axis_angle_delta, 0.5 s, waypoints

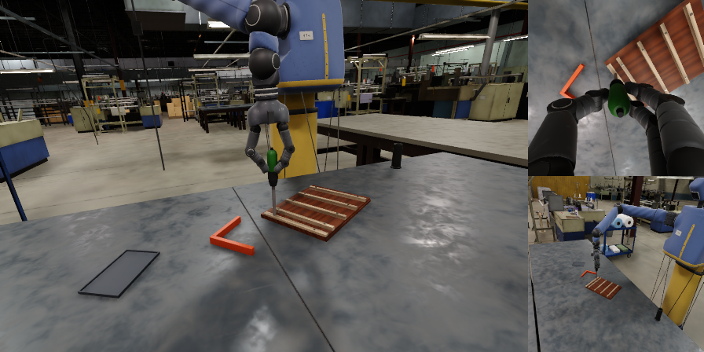R 766 -474 180, -2 3 -100, 16 99 3, 15, tips 0 -20 176, 15 22 178, -15 13 177. Base. Camera 1408 -690 374, -91 27 -31, 30 95 -6

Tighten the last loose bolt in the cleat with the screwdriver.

position: 0.0 0.0 -0.4; rotation: -0.55 0.57 -0.61 0.1; gripper: 0.1; thumb: 0.0 2.3 -1.0; index: 0.0 -2.5 -1.0; middle: 0.0 -1.3 -0.6
base: 0.0 0.0 0.0
